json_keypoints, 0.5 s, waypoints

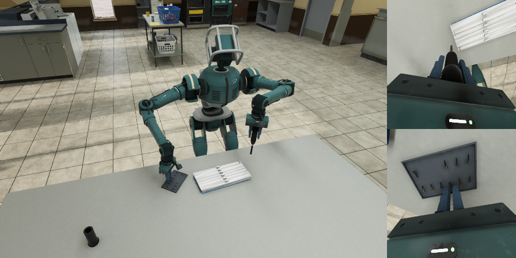R 449 -454 28, 0 0 -100, 76 -65 0, 8. L 501 20 265, 0 0 -100, -50 -87 0, 35. Base. Camera 1366 -572 999, -79 23 -57, 28 96 0
{"right": {"points": [448.7, -453.6, 147.9, 438.0, -445.2, 27.9, 459.4, -463.2, 28.0]}, "left": {"points": [500.8, 19.3, 384.8, 487.1, -4.0, 264.7, 514.5, 43.3, 264.9]}, "base": [0.0, 0.0, 0.000]}

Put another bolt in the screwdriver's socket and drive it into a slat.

{"right": {"points": [448.9, -453.5, 133.3, 437.7, -444.7, 13.3, 459.8, -463.5, 13.3]}, "left": {"points": [500.7, 19.2, 385.4, 495.5, 10.9, 265.4, 505.5, 28.2, 265.5]}, "base": [-0.1, -0.2, 0.000]}
